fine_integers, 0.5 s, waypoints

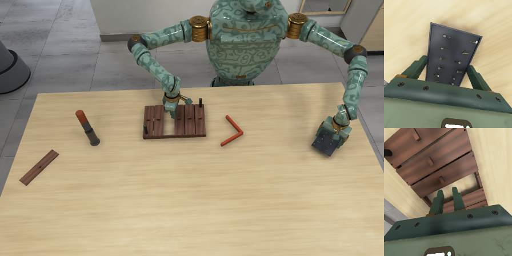R 461 -375 80, 0 0 -100, 97 -25 0, 22. L 609 360 33, 0 0 -100, -67 -74 0, 96. Base. Camera 1332 -298 1190, -58 1 -82, 3 100 -1
46143,-37487,8030,24793,19270,-43,2164,60926,35978,3268,-29320,11219,-64,9570,0,0,0

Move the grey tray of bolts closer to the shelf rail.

46093,-37519,8007,24793,19273,-31,2164,51299,17918,3853,-29328,11241,-45,8566,-2,-6,4
